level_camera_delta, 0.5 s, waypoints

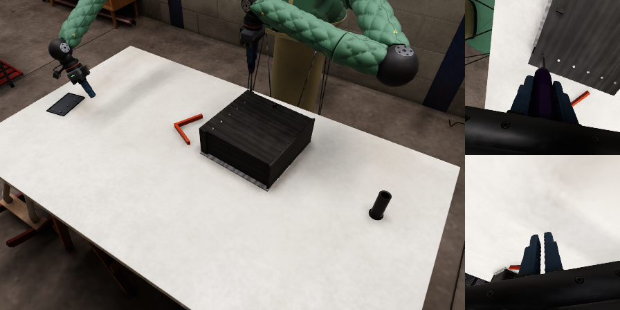R -605 903 1252, 42 88 -23, -17 33 93, 8. L 71 696 1192, 0 100 0, -48 0 -88, 27. Base. Camera 1758, 0 71 70, 100 0 0

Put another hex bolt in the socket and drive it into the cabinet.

R403527519536564499501 L500499499501500500490 B500500500
